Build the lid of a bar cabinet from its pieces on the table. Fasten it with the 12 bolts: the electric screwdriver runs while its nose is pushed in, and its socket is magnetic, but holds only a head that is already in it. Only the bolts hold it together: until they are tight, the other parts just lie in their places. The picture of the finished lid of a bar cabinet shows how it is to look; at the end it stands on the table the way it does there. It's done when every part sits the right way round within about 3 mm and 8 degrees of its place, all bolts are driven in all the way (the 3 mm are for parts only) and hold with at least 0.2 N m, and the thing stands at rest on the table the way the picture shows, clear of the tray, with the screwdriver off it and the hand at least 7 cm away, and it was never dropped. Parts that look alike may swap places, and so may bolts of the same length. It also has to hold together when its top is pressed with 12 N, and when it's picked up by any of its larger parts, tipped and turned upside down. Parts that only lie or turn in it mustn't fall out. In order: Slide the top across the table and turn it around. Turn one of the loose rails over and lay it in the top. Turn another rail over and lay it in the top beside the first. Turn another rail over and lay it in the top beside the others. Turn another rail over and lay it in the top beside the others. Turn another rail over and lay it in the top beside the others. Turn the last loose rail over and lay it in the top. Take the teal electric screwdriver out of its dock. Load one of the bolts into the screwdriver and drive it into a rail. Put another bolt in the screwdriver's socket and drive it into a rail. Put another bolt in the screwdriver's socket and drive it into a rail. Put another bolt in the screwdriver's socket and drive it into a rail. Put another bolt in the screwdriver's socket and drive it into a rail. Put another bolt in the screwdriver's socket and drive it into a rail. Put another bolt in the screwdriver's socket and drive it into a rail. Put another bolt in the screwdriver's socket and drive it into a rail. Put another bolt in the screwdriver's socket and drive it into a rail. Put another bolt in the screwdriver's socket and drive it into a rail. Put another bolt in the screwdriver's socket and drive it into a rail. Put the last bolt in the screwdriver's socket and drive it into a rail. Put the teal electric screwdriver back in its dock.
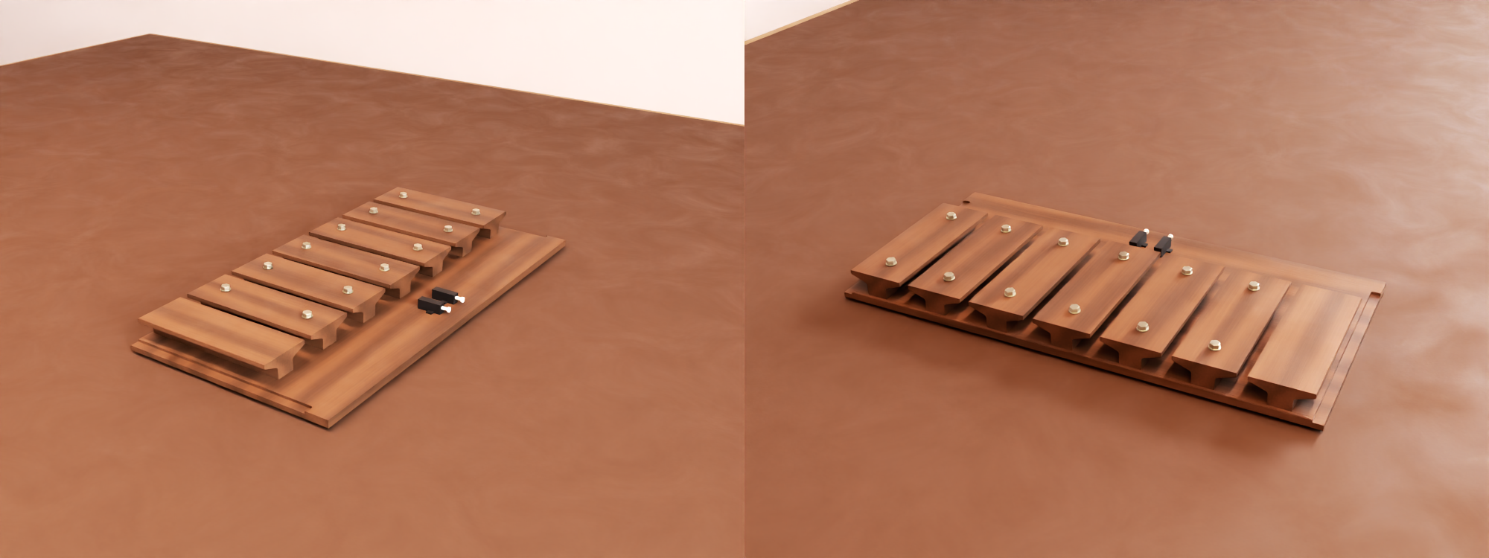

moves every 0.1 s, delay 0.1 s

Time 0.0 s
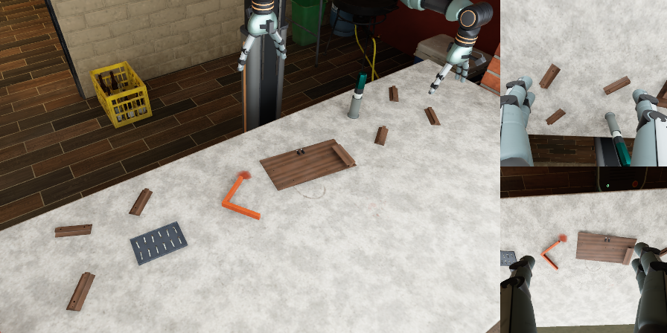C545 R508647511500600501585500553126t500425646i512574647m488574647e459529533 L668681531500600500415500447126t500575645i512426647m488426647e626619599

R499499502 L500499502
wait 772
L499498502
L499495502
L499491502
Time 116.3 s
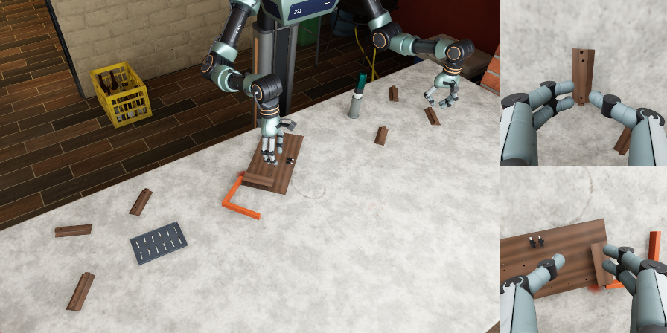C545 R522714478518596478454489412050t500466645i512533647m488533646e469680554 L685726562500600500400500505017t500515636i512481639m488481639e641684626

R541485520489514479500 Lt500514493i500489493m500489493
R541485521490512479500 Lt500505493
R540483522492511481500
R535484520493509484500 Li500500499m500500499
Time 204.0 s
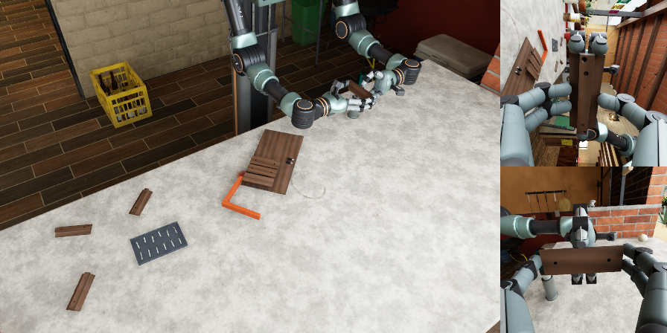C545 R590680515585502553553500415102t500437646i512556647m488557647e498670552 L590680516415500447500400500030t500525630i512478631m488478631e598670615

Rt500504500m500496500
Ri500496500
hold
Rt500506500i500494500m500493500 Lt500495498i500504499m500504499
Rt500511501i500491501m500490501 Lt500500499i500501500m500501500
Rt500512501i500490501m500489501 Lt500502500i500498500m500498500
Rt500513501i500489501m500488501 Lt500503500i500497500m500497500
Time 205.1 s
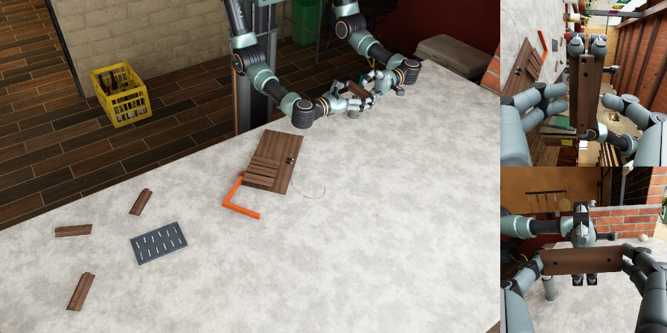C545 R590680516585502553553500415098t500440645i512555647m488555647e498670552 L590680516415500447500400500042t500531630i512472631m488472632e598670615

Li500498499
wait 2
Ri500490500
L501499502
L503499504
L507500507
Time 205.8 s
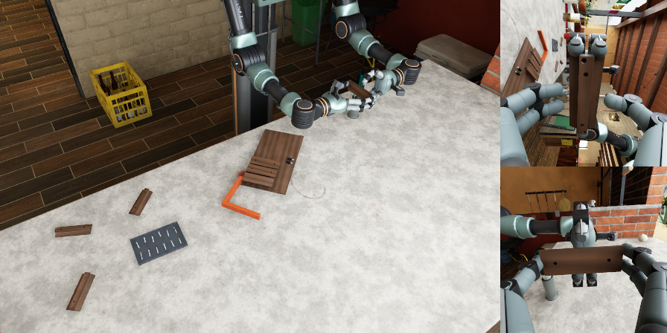C545 R590680516585502553553500415098t500440645i512555647m488555647e498670552 L590680516415500447500400500047t500533629i512468630m488469631e598670615

L510500509
L510499508
hold
hold
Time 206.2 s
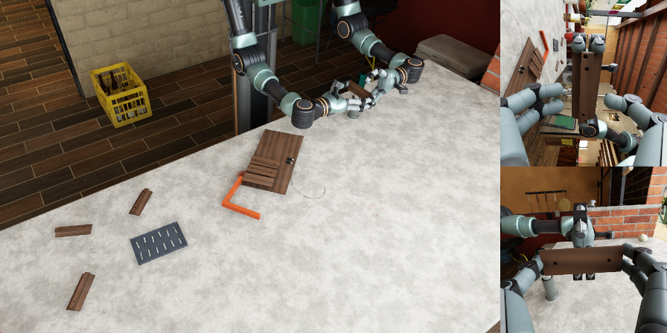C545 R590680516585502553553500415098t500440645i512555646m488555647e498670552 L594680519415500447500400500047t500533629i512468630m488469631e601670617

hold
hold
hold
hold
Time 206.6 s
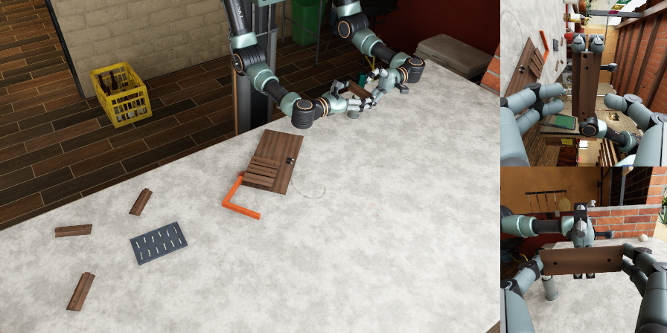C545 R590680516585502553553500415098t500440645i512555646m488555647e498670552 L594680519415500447500400500047t500533629i512468630m488469631e601670617

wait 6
R498499500 L502499502
R495499498 L509499506
R489500495500500501500 L514498509
R482502491502500505500 L513498509
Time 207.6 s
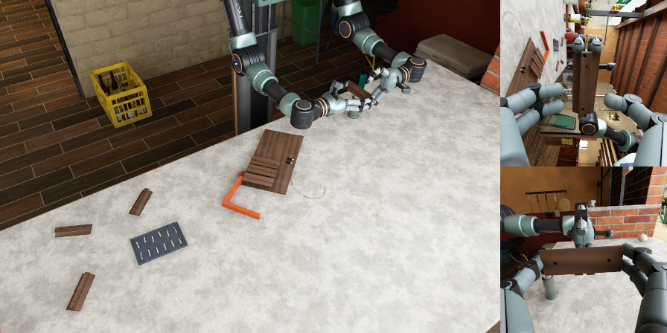C545 R588680514585502553553500415098t500440645i512555646m488555647e497670551 L597680521415500447500400500047t500533629i512468630m488469631e603670618

R473506489505501511500 L513499510500499499500
R464513489510502521500 L518499513499498497500
R460517492514504529500 L525498518499495492500
R462519496516507535500 L532496523498489483500
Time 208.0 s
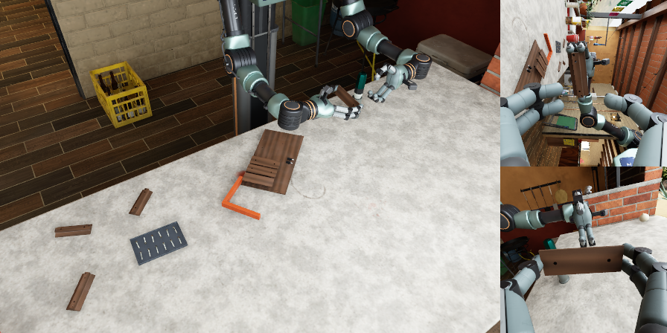C545 R575686510584518551546525415098t500440645i512555646m488555647e487671550 L605680526417504444494400500047t500533629i512468630m488469631e608670623

R467519499516509536500 L535495526498485476500
R470520498516512536500 L534495526498483471500
R471519496515515536500 L531495523498484469500
R472518496514517535500 L527496519499486470500
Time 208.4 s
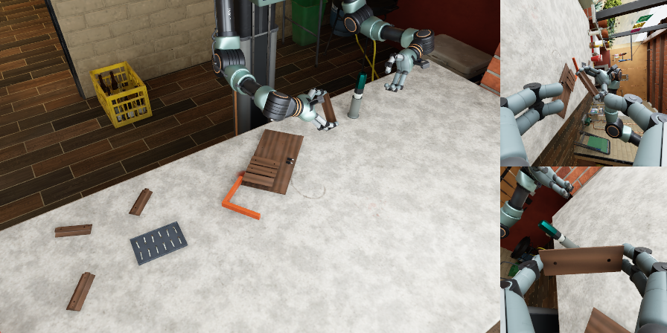C545 R561695508575548546510560420098t500440645i512555646m488555647e479672551 L620679535439531427457410497047t500533629i512468630m488469631e613672644

R472516495513519534500 L526495518501486469500
R472515496511522533500 L525495517503487468500
R473514497509524532500 L524495517505489468500
R472516499508526532500 L525495517507490467500
